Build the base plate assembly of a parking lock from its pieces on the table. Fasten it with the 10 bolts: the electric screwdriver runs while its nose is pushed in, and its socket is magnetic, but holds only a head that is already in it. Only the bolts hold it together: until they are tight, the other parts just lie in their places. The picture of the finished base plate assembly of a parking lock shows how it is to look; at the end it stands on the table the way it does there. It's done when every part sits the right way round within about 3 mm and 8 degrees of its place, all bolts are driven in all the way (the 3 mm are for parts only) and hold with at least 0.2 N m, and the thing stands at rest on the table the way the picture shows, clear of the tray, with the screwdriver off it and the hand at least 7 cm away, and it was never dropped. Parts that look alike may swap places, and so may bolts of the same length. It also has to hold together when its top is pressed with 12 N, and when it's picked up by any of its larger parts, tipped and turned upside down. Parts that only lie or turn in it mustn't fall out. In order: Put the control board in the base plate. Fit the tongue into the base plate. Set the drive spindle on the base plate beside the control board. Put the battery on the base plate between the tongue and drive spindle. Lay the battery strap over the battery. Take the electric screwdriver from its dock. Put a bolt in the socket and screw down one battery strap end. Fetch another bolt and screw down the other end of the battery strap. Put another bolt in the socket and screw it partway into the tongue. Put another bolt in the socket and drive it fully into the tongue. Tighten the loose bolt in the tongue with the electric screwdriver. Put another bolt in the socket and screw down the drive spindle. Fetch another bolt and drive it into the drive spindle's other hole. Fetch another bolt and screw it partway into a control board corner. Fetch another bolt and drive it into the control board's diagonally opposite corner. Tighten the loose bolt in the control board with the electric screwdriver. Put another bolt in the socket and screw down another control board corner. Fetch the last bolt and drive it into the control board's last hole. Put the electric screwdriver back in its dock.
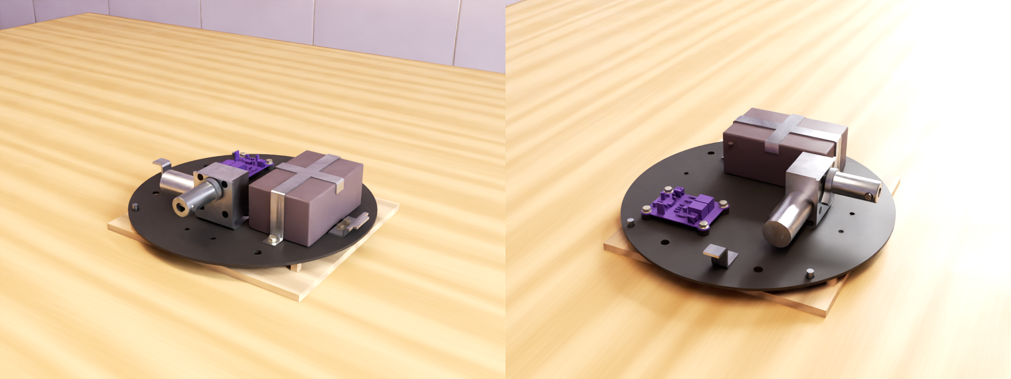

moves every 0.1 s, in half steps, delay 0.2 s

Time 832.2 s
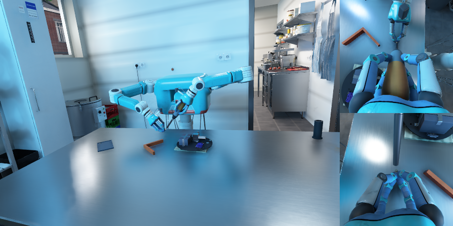C514 R479610563563575478428544446000t500496623i506500622m500506623r492500621e392552621 L508577552439577520464452580027t500522622i519500622m500482622r482500622e613529551

R482498510 Li458494458m501540464r539491469
R493498504 Li458494458m501540464r539491469
Li458494458m501540464r539491469
Li458494458m501540464r539491469
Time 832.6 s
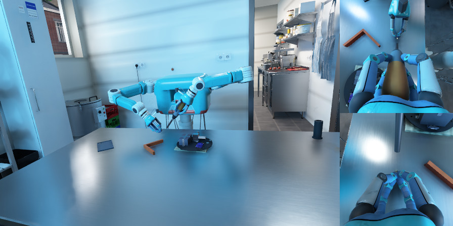C514 R474610565563575478428544446000t500496623i506500622m500506623r492500621e390552625 L508577552439577519465452580027t500522622i519500622m500482622r482500622e613529551

Li458494458m501540464r539491469
Li458494458m501540464r539491469
Li458494458m501540464r539491469
Li458494458m501540464r539491469
Li458494458m501540464r539491469
Li458494458m501540464r539491469
Li458494458m501540464r539491469
Li458494458m501540464r539491469
Li458494458m501540464r539491469
Li458494458m501540464r539491469
Li458494458m501540464r539491469
Li458494458m501540464r539491469
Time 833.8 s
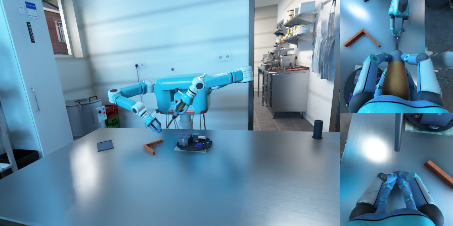C514 R474610565563575478428544446000t500496623i506500622m500506623r492500621e390553624 L508577552439577519465452580027t500522622i519500622m500482622r482500622e613529551

Li458494458m501540464r539491469
Li458494458m501540464r539491469
Li458494458m501540464r539491469
Li458494458m501540464r539491469
Li458494458m501540464r539491469
Li458495458m501540464r539491469
Li458495458m501540464r539491469
Li458495458m501540464r539491469
Li458495458m501540464r539491469
Li458495458m501540464r539491469
Li458495458m501540464r539491469
Li458495458m501540464r539491469
Li458495458m501540464r539491469
Li458495458m501540464r539491469
Li458495458m501540464r539491469
Li458495458m501540464r539491469
Li458495458m501540464r539491469
Li458495458m501540465r539491469
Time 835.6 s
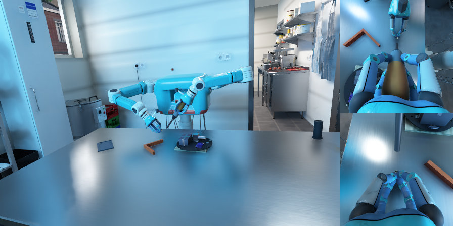C514 R474610565563575478428544446000t500496623i506500622m500506623r492500621e390553624 L508577552439577519465452580027t500522622i519500622m500482622r482500622e613529551

Li458495458m501540465r539491469
Li458495458m501540464r539491469
Li458495458m501540464r539491469
Li458495458m501540464r539491469
Li458495458m501540465r539491469
Li458495458m501540465r539491469
Li458495458m501540464r539491469
Li458495458m501540464r539491469
Li458495458m501540465r539491469
Li458495458m501540465r539491469
Li458495458m501540465r539491469
Li458495458m501540464r539491469
Li458495458m501540464r539491469
Li458495458m501540465r539491469
Li458495458m501540465r539491469
Li458495458m501540465r539491469
Li458495458r539491469
Li458495458r539491469
Li458495458r539491469
Li458495458r539491469
Li458495458r539491469
Li458495458r539491469
Li458495458r539491469
Lt500474485i458495458r539491469
Li458495458r539491469
Li458495458m501540464r539491469
Li458495458m501541464r539491469
Li458495458m501540464r539491469
